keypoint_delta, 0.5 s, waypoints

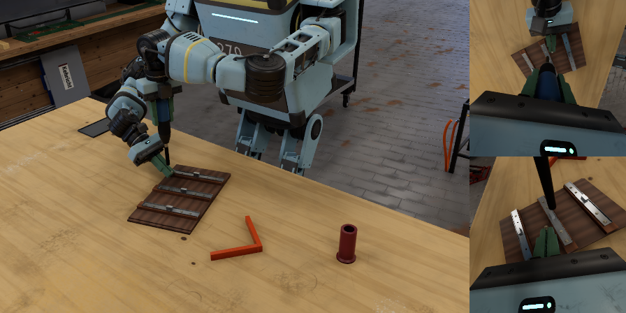R -221 777 1271, 67 56 -48, -60 3 -80, 2. L -217 588 1245, -1 100 1, 84 0 54, 35. Base. Camera 836, -2 50 87, 100 3 0

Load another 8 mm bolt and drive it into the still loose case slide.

R482512466540434515552433519 L507476507473501476527501524
